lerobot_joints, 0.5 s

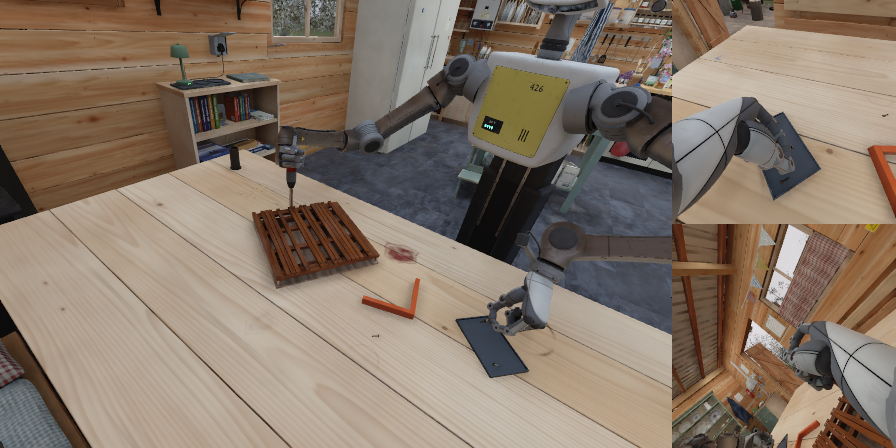R joints 32 32 5 60 136 -81 -3, 670 -255 248, -35 92 20, 91 28 30, 0, tips 25 83 120, 25 83 98, 6 40 70, -12 35 65. L joints 29 76 -74 129 11 -65 154, 515 331 54, 29 -43 -85, -54 -81 23, 0, tips 19 -45 122, 20 -57 123, 7 -48 68, -11 -46 61. Torso joints 731. Base. Camera 1104 475 605, -50 -65 -57, -83 55 9
{"right_j1.pos": 32.3, "right_j2.pos": 31.7, "right_j3.pos": 4.8, "right_j4.pos": 60.5, "right_j5.pos": 135.9, "right_j6.pos": -80.7, "right_j7.pos": -3.1, "right_grip.pos": 0, "right_thumb_x.pos": 25.2, "right_thumb_y.pos": 83.3, "right_thumb_z.pos": 119.5, "right_index_x.pos": 25.2, "right_index_y.pos": 83.0, "right_index_z.pos": 97.9, "right_middle_x.pos": 5.8, "right_middle_y.pos": 40.3, "right_middle_z.pos": 70.2, "right_ring_x.pos": -12.2, "right_ring_y.pos": 34.7, "right_ring_z.pos": 65.4, "left_j1.pos": 29.1, "left_j2.pos": 76.3, "left_j3.pos": -73.9, "left_j4.pos": 129.3, "left_j5.pos": 10.5, "left_j6.pos": -64.6, "left_j7.pos": 154.1, "left_grip.pos": 0, "left_thumb_x.pos": 18.8, "left_thumb_y.pos": -45.2, "left_thumb_z.pos": 122.3, "left_index_x.pos": 20.1, "left_index_y.pos": -56.7, "left_index_z.pos": 123.0, "left_middle_x.pos": 7.4, "left_middle_y.pos": -48.0, "left_middle_z.pos": 68.4, "left_ring_x.pos": -10.9, "left_ring_y.pos": -46.3, "left_ring_z.pos": 60.8, "t1.pos": 730.6, "forward.pos": 0.0, "left.pos": 0.0, "turn_left.pos": 0.0}

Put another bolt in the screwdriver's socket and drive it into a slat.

{"right_j1.pos": 31.4, "right_j2.pos": 32.5, "right_j3.pos": 2.4, "right_j4.pos": 70.6, "right_j5.pos": 136.5, "right_j6.pos": -71.1, "right_j7.pos": 3.5, "right_grip.pos": 0, "right_thumb_x.pos": 28.2, "right_thumb_y.pos": 96.1, "right_thumb_z.pos": 108.9, "right_index_x.pos": 24.7, "right_index_y.pos": 77.4, "right_index_z.pos": 96.8, "right_middle_x.pos": 5.8, "right_middle_y.pos": 41.7, "right_middle_z.pos": 66.7, "right_ring_x.pos": -12.3, "right_ring_y.pos": 37.4, "right_ring_z.pos": 62.3, "left_j1.pos": 26.3, "left_j2.pos": 77.7, "left_j3.pos": -70.9, "left_j4.pos": 127.3, "left_j5.pos": 5.4, "left_j6.pos": -56.4, "left_j7.pos": 157.2, "left_grip.pos": 0, "left_thumb_x.pos": 18.8, "left_thumb_y.pos": -49.2, "left_thumb_z.pos": 121.3, "left_index_x.pos": 20.7, "left_index_y.pos": -52.4, "left_index_z.pos": 120.7, "left_middle_x.pos": 7.4, "left_middle_y.pos": -48.0, "left_middle_z.pos": 68.4, "left_ring_x.pos": -10.9, "left_ring_y.pos": -45.4, "left_ring_z.pos": 61.4, "t1.pos": 728.8, "forward.pos": 0.0, "left.pos": 0.0, "turn_left.pos": 0.0}
